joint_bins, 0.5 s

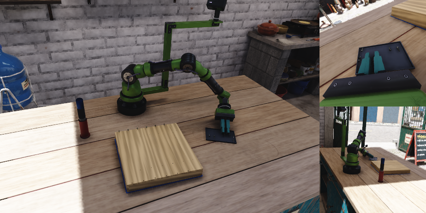R joints -51 65 22 76 -119 102 -72, 389 373 21, 79 -42 -44, -47 -88 0, 14. Camera 1088 -319 751, -76 35 -55, 39 92 5

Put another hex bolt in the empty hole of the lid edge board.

130 122 129 133 130 128 128 0
